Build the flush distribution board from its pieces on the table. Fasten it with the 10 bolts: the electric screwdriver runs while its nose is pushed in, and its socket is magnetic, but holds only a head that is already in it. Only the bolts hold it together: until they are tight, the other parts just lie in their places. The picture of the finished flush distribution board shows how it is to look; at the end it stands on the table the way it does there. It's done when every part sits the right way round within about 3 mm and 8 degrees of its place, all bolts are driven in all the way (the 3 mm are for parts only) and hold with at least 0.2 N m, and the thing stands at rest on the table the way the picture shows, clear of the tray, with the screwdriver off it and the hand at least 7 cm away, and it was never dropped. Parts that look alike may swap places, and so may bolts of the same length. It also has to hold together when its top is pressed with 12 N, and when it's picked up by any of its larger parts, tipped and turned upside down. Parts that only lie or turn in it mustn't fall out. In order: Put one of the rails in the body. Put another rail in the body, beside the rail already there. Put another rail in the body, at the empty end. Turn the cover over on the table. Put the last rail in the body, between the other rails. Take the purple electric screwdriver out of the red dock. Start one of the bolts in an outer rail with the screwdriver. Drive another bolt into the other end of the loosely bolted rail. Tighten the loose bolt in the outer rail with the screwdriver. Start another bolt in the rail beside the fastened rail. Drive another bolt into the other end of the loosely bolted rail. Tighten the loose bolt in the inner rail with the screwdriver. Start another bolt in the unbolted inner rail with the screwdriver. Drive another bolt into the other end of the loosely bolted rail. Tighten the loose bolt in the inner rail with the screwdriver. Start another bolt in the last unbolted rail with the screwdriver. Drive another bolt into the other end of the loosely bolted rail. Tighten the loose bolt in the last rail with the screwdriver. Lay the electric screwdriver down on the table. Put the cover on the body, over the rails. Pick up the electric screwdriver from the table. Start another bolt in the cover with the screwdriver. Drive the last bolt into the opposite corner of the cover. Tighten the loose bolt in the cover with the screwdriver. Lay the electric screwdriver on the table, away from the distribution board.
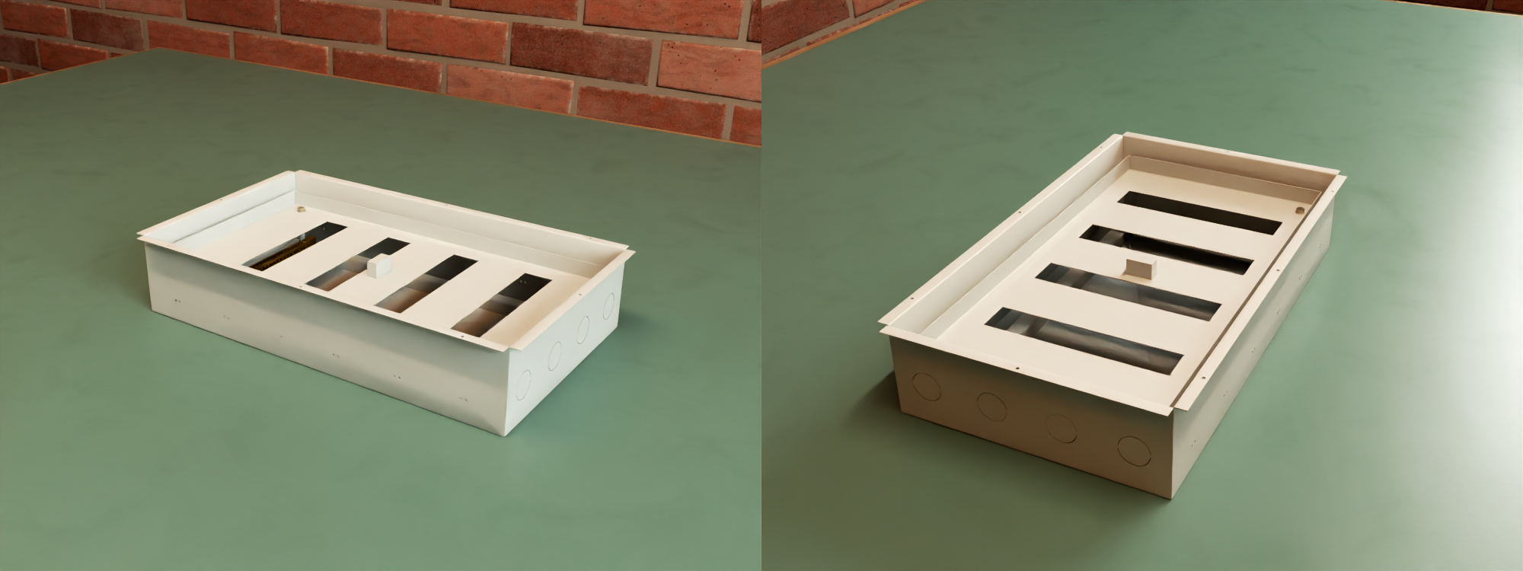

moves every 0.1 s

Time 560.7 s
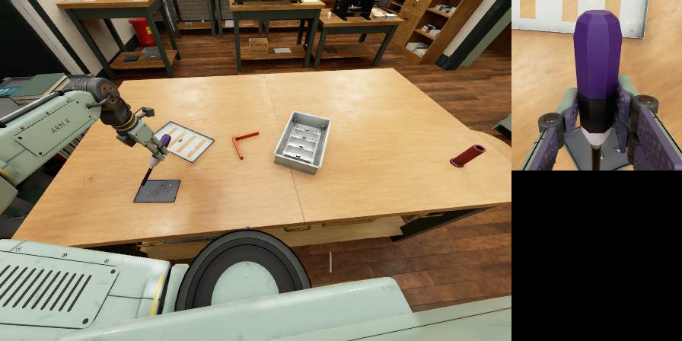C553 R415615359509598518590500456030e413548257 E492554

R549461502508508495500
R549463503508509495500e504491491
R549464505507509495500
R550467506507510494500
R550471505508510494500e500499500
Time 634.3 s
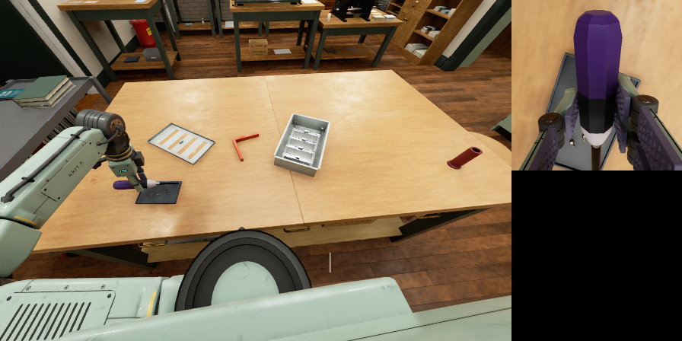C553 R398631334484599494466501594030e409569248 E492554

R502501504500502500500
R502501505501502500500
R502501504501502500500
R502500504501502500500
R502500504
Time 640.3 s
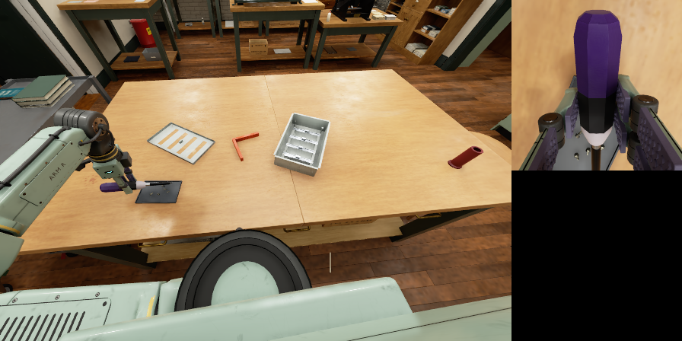C553 R392627330484599494462500593030e409566244 E492554

R503484505499502501500
R518480519498508505500e501483518
R536481534497514509500
R550482544497518512500
R555482547498520513500e507479551
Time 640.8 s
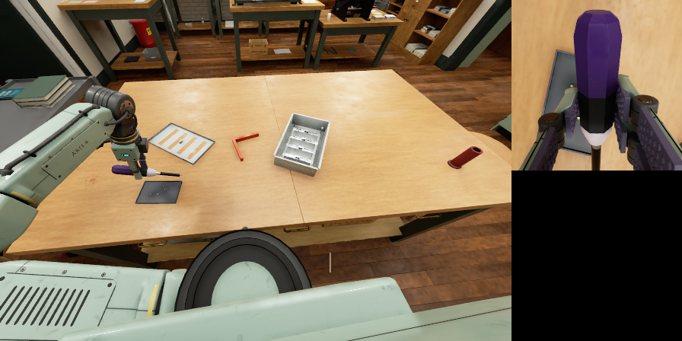C553 R404619342472596494479500598030e410559256 E492554

R557481546499520513500
R558480543500519513500e515479552
R559480542500520513500
R560480540501520513500e523481551
R562482539502519512500
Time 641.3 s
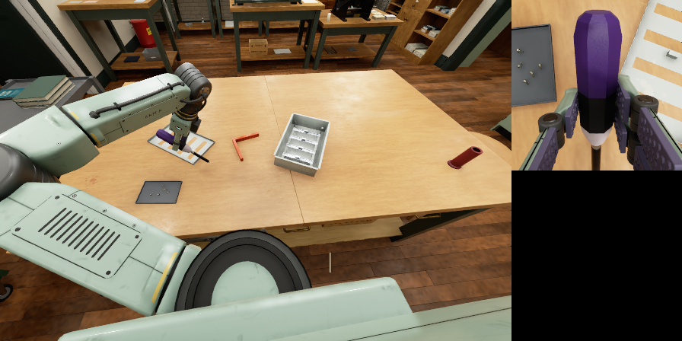C553 R435609365449586508516501599030e419549284 E492554

R565484538504519512500e530484550
R565486535505520512500
R566486533506521512500
R568487530506520512500e538489541
R569488528507519511500
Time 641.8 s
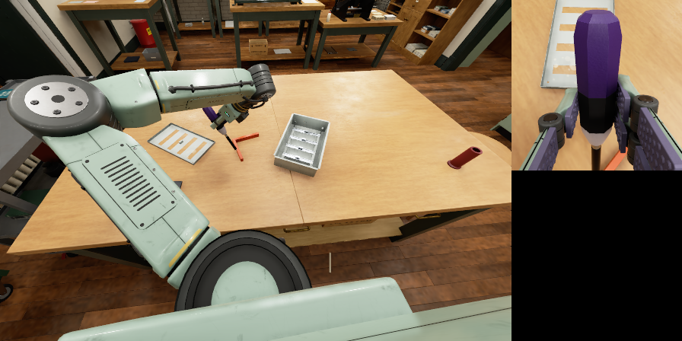C553 R470602384439571535549500587030e437542309 E492554

R569488527508520511500e542491534
R567488525508520510500
R565487522509520509500e533507528
R562487519510520508500
R562490518511520508500
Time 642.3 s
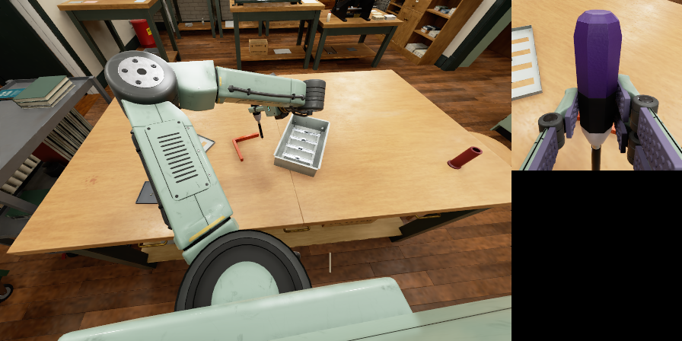C553 R505596396445552565577500564030e457542325 E492554

R562493517511520508500
R560495516511520507500e526513518
R558495515512520506500
R550498512511518504500
R542502509510516503500
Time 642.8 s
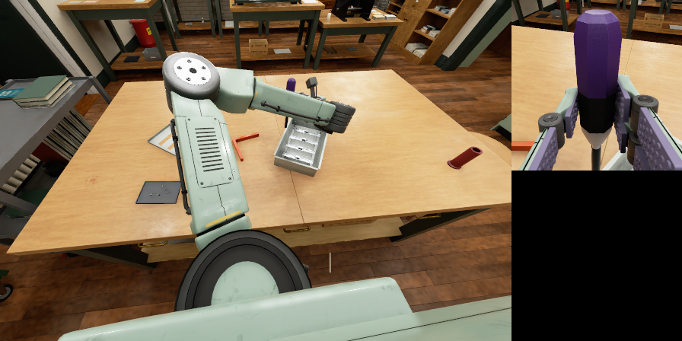C553 R536593404467530589594500534030e472546333 E492554

R527514506507511502500
R512526503503505501500
R502528501501502500500
R499522500
R499512500
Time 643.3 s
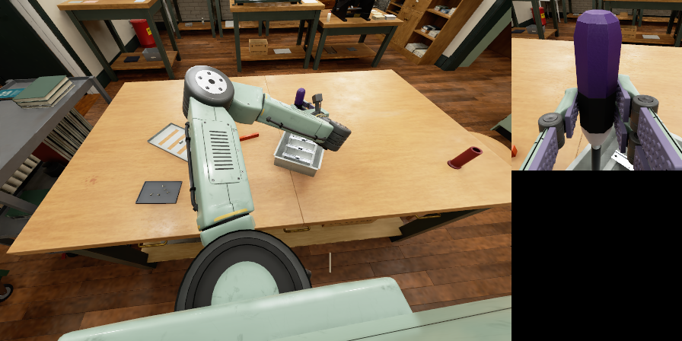C553 R544604406477524594597500524030e476553337 E492554

hold
R499500500
hold
hold
hold
hold
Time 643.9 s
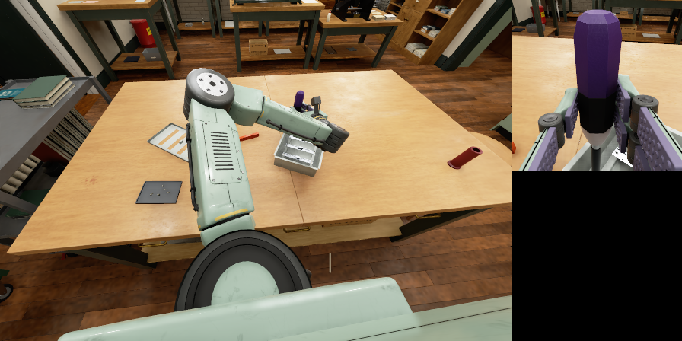C553 R543605406477524594597500524030e476554337 E492554

hold
hold
hold
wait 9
R500500500
R501504500
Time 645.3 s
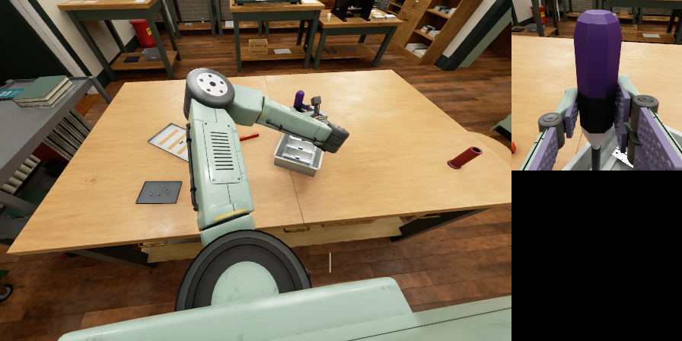C553 R543605406477524594597500524030e476554337 E492554

R501508500
R501509500
R500507500
R500504500
R500502500
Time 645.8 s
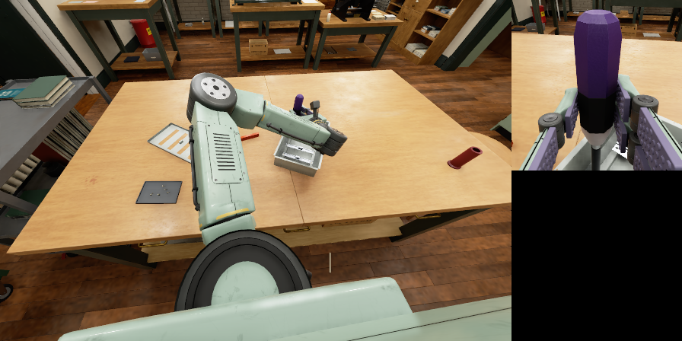C553 R544609406477524594597500524030e477557338 E492554

hold
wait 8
R500500499
R500501499
R500502500
R500502500
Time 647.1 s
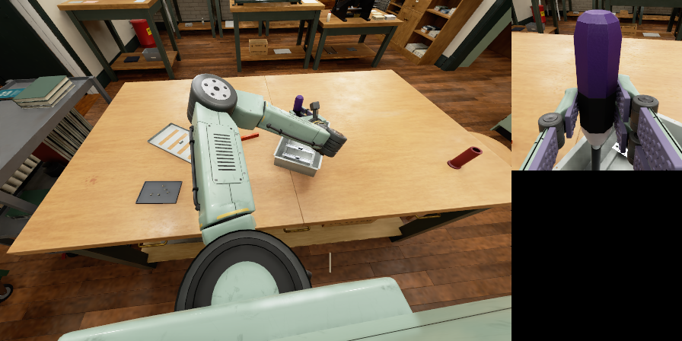C553 R544610406477524594597500524030e477557338 E492554

R500502500
hold
R500501500
R500502500
R500502500
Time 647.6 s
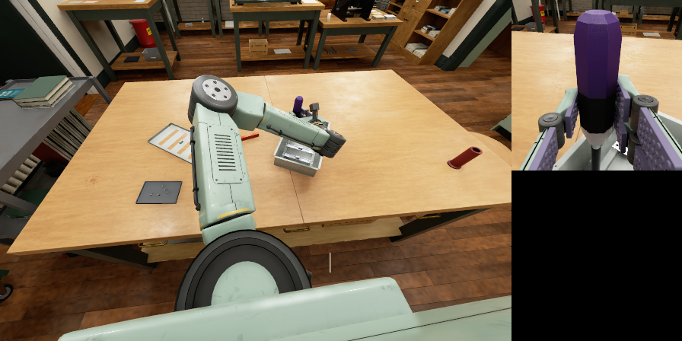C553 R544611406477524594597500524030e477558339 E492554

R500499500
R500498500
hold
hold
hold
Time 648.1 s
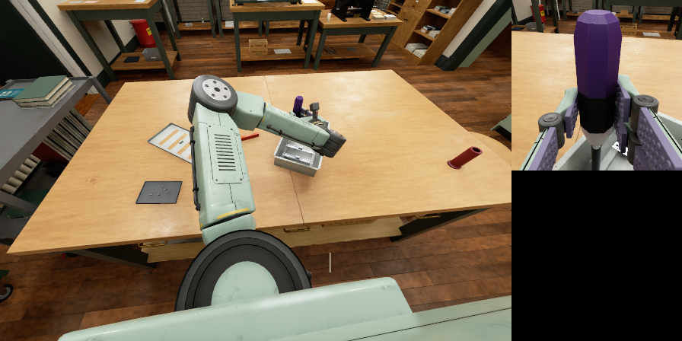C553 R544611406477524594597500524030e477558339 E492554

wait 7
R500500500
hold
R499500499
R499500498
hold
hold
R501499499
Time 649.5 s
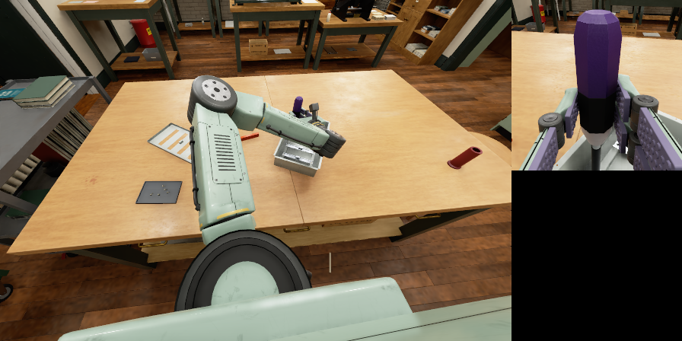C553 R543611406477524594597500524030e477558339 E492554

hold
R502499499
R502499500
R501499502
hold
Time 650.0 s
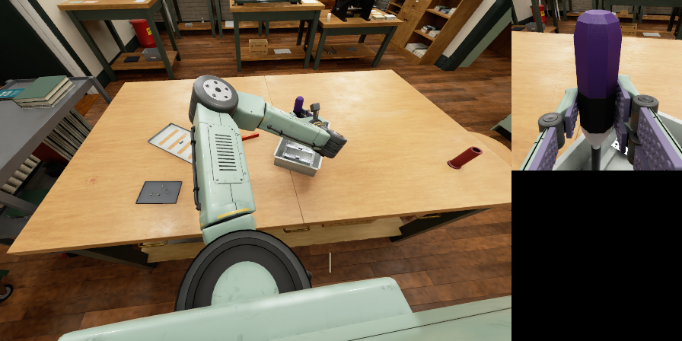C553 R544611406477524594597500524030e477558339 E492554

R499499501
R498499501
R498499500
R498499498
hold
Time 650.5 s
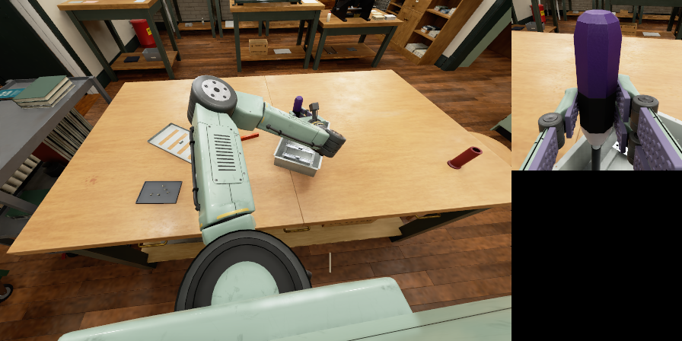C553 R543611406477524594597500524030e476558338 E492554

R500499497
hold
hold
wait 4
R501500500
R502502502
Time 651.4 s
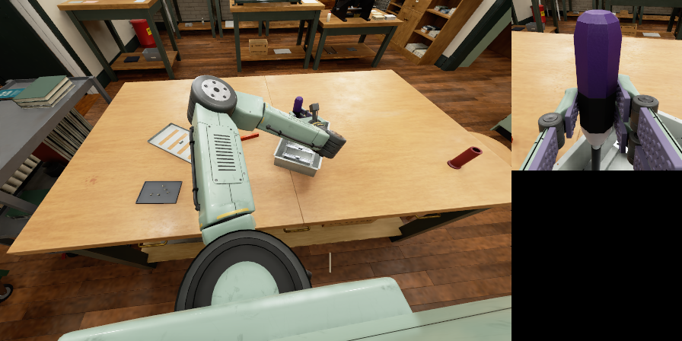C553 R544611405477524594597500524030e477558339 E492554

hold
R500501501
R499501500
R499501499
hold
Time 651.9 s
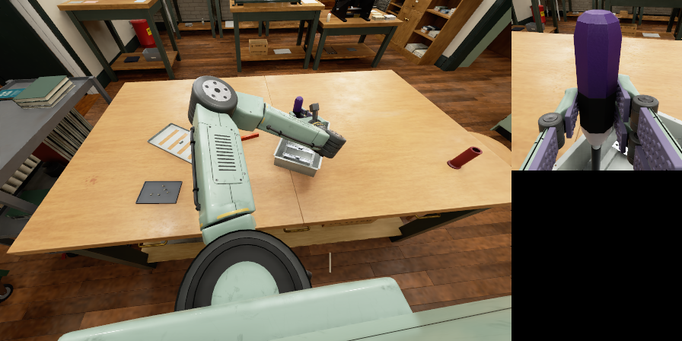C553 R544611406477524594597500524030e477558339 E492554

R500501498
hold
R501501500
R502501501
hold
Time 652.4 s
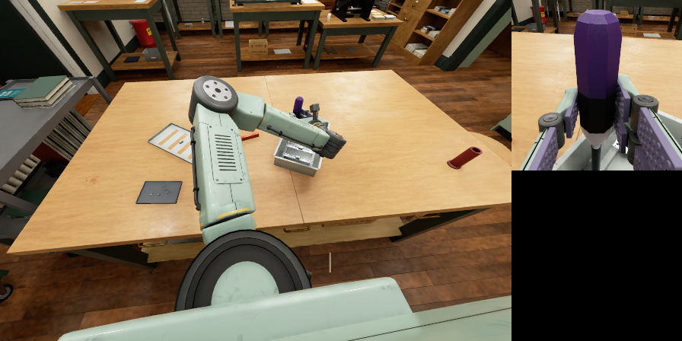C553 R544611406476524594597500524030e477558339 E492554

R501501501
R500501502
R499501502
R498501501
R498501500
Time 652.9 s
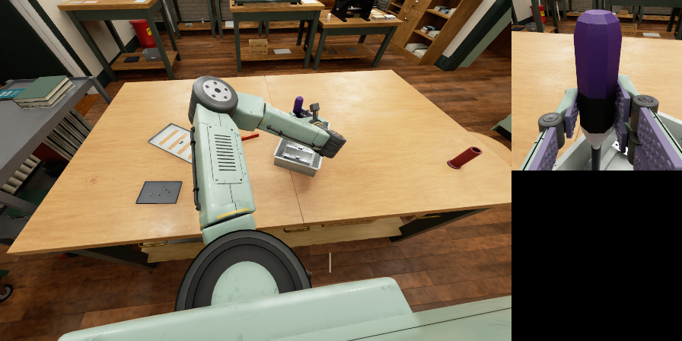C553 R544611406477524594597500524030e477558339 E492554

R498501499
hold
R500501499
R500500498
hold
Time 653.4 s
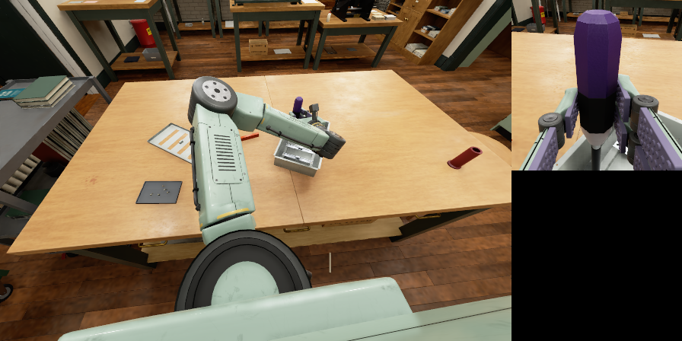C553 R543611406477523594597499524030e477558339 E492554

R500500499
hold
hold
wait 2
R501501500
R501503500
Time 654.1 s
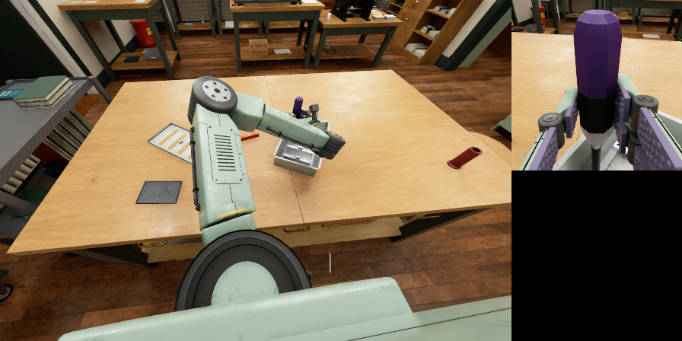C553 R544611406477523594597500524030e477559339 E492554

R501504500
R500506500
R500506500
hold
hold
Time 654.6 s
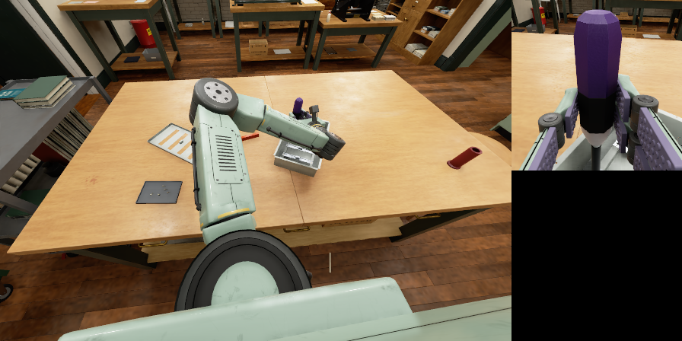C553 R544612406476523595597500524030e477559339 E492554

hold
hold
hold
hold
R500504500
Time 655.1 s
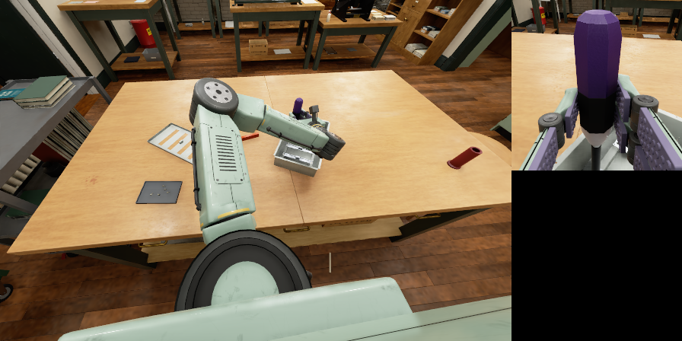C553 R544612406476523594597500524030e477559339 E492554

hold
R500502500
R500500500499499500500
R501499500499498500500
R501499499499497500500
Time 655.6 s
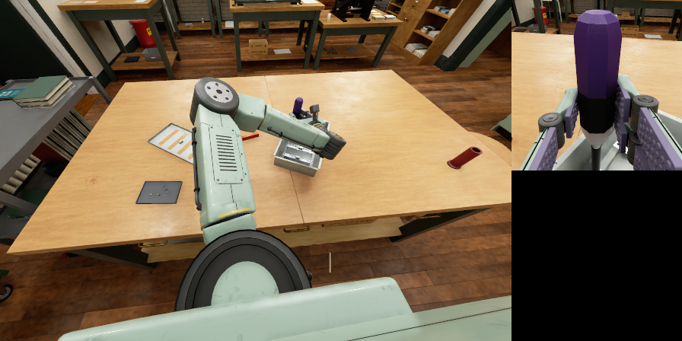C553 R544612406475523594597500526030e478559339 E492554

R500498499
R500497500499498500500
R500494500
R501491500
R501488499500501500500
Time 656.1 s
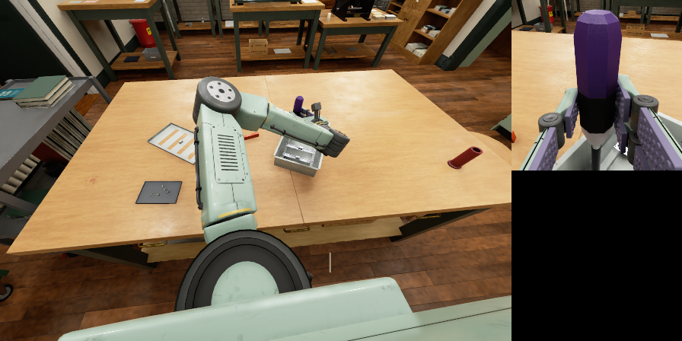C553 R544610406472524593596501528030e479559339 E492554

R500488499500502500500
R499489500500503500500
R499489500501503500500
R500493500
R500497500
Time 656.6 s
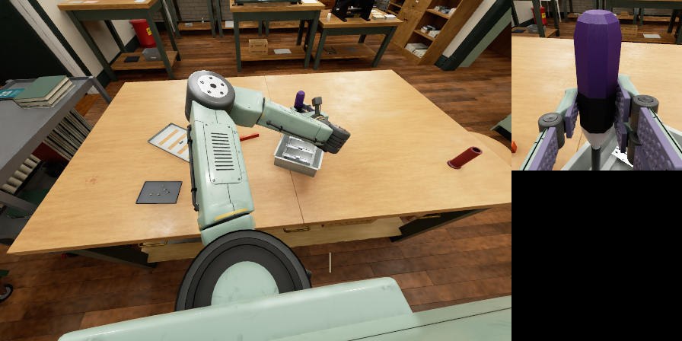C553 R544605405476524594597500524030e476555338 E492554

hold
R500499500
hold
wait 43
R500493500
R500482500e498487496
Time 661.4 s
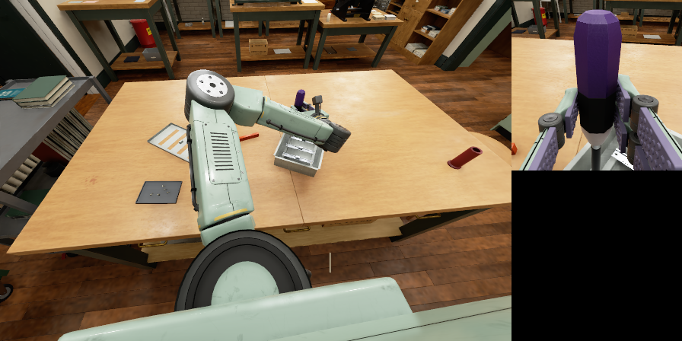C553 R544603406476523594597500524030e476555337 E492554

R496473499499498499500
R490467496498495499500
R476476492495489498500
R459490487493483497500e487492493
R447500484491478496500
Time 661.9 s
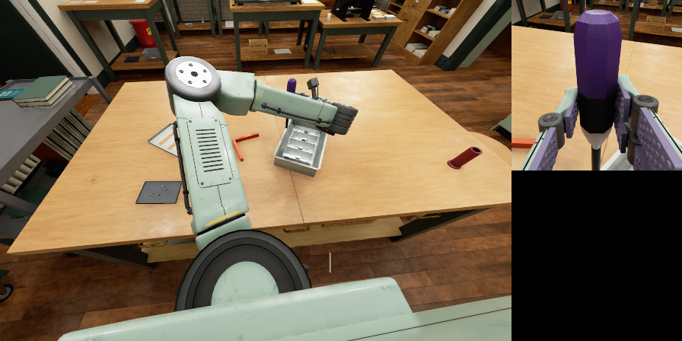C553 R531593401460533586591499542030e471548334 E492554

R442503482491476495500
R441505481491475494500
R438506479491475494500e474502489
R436507477491474493500e474491483
R437507473493475492500e471488479
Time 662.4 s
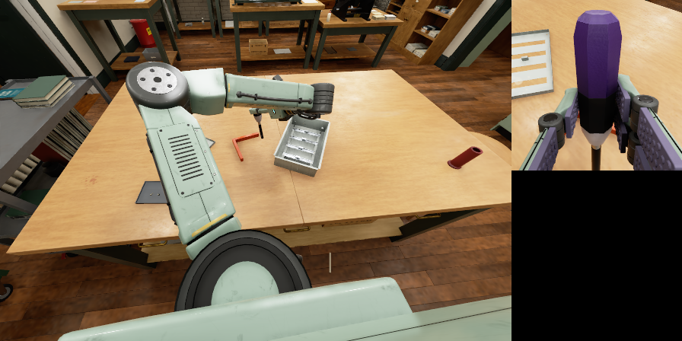C553 R499595390434551555564500577030e458547328 E492554

R437509470493475491500e469486475
R436509469494475490500e465492472
R435508468495475490500e462499469
R434508466496475490500e463492462
R436508464497475490500e465491459
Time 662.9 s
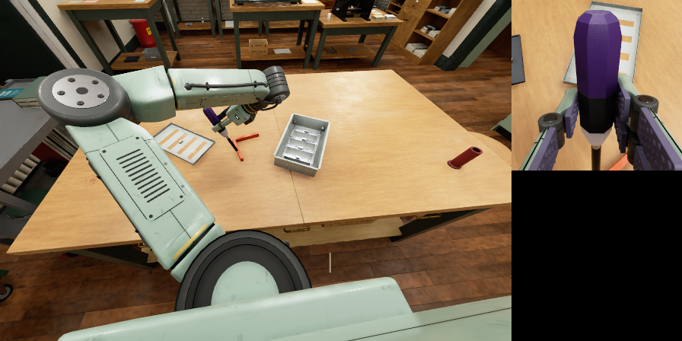C553 R465600374429568519525499597030e439543312 E492554

R438508462498475489500
R439509459498476488500e463508453
R439510456499475489500
R441509455501475489500e469510446
R444509455502476489500e474507444
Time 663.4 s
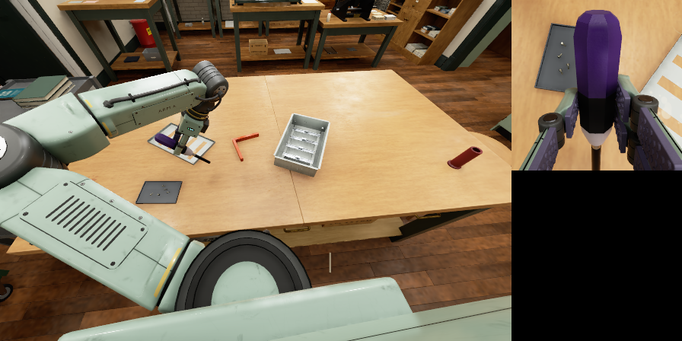C553 R434605351444582489480499598030e420546286 E492554

R444511453503476489500e482496439
R447512451503476490500e487498439
R450512449504476491500
R453512450505476491500e491513440
R457512449506476491500
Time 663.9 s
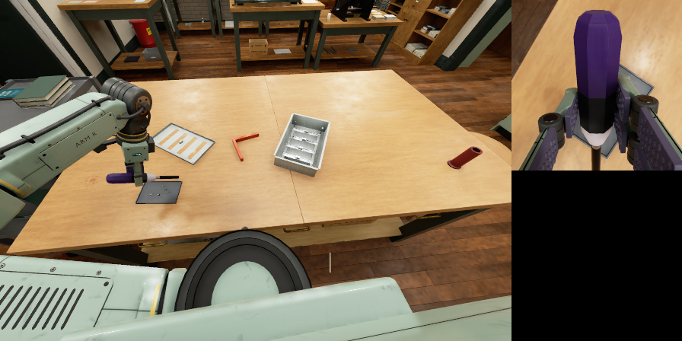C553 R407612325468592477440500580030e413550253 E492554

R460511449507476492500
R463512450508476492500e504515445
R466512453508477493500
R471515459507479495500
R478518467506483496500
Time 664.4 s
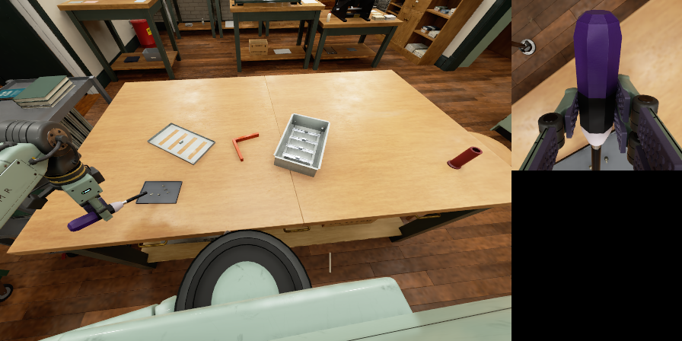C553 R389620301490598482413500549030e415559225 E492554

R486521479504489498500
R494521492e502511491
R499516499
R501507501
hold
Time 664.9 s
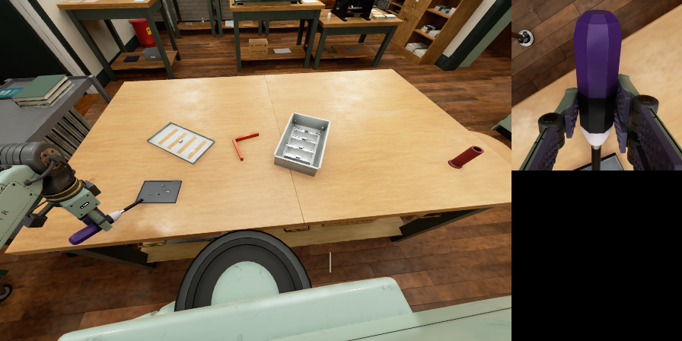C553 R387627297492598483410500543030e416563220 E492554

hold
R500499500
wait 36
R502499501501499500500
R504500501501497500500
R505501502500497500500
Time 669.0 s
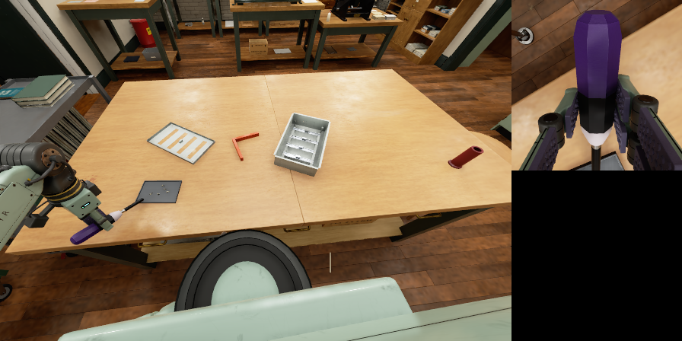C553 R387627297492598484409500542030e416564220 E492554

R506501502500497500500
R506500502500496500500
R505500503
R503501504
R503502505
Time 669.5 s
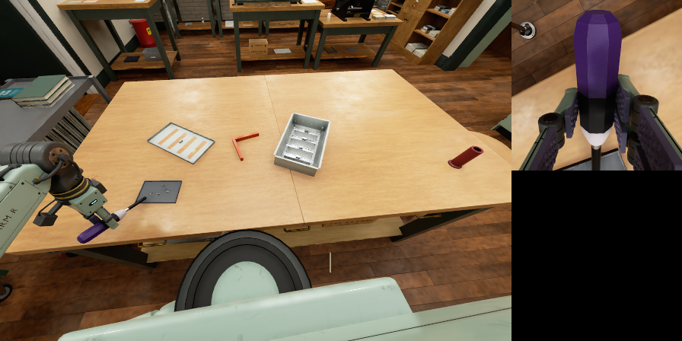C553 R390628299493598484407500537030e415564221 E492554

R502502505
R502501505
R501501504
R501501503
R501502502
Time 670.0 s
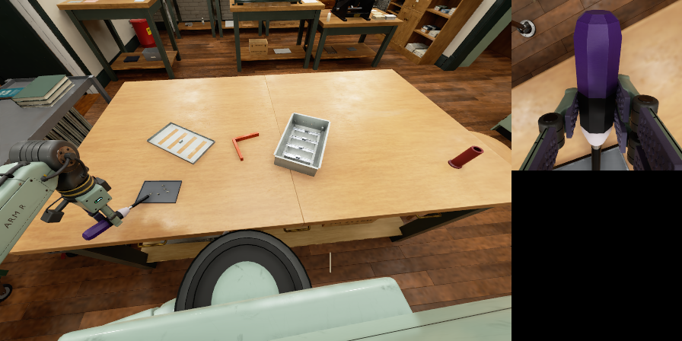C553 R391629301493598484407500537030e414565223 E492554

R501502501
R500502500e499498501
R500501500
R500499500
hold
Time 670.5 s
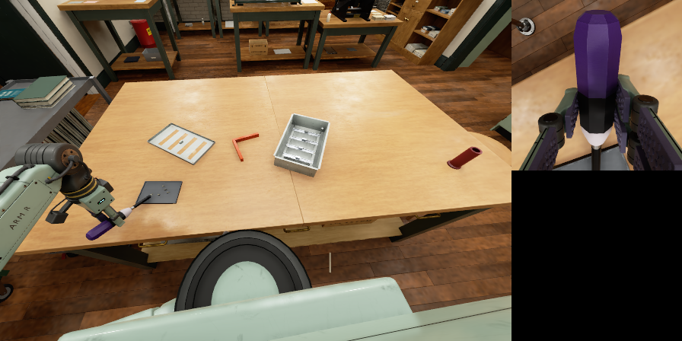C553 R391631301493599484407500537030e414566223 E492554

hold
hold
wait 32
R501499502
R502499505
R502499508
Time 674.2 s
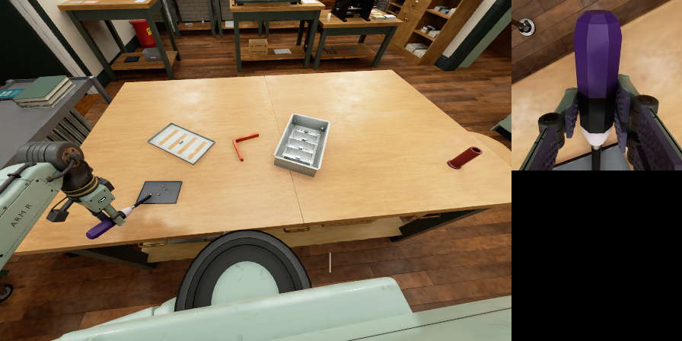C553 R391631302493598484407500537030e414566224 E492554

R502499509
R502499511500502500500
R502499514500505500500
R502499517500506500500
R501499518500507500500
